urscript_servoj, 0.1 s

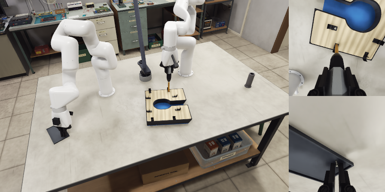R joints -36 14 -4 144 41 5 130, 384 -646 32, 26 -15 -95, 50 86 0, 6. L joints 28 -28 18 143 10 65 40, 275 81 224, -1 0 -100, 0 -100 0, 29. Camera 1276 -384 923, -74 21 -64, 32 95 -6
servoj([-0.6323, 0.2415, -0.0613, 2.5180, 0.7182, 0.0935, 2.2747]) # right
rq_move(238) # right
servoj([0.4956, -0.4962, 0.3179, 2.4927, 0.1704, 1.1418, 0.7048]) # left
rq_move(173) # left

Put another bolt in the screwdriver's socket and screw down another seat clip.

servoj([-0.6263, 0.2357, -0.0719, 2.5180, 0.7066, 0.1001, 2.2832]) # right
rq_move(244) # right
servoj([0.4961, -0.4924, 0.3170, 2.4992, 0.1736, 1.1353, 0.7019]) # left
rq_move(252) # left
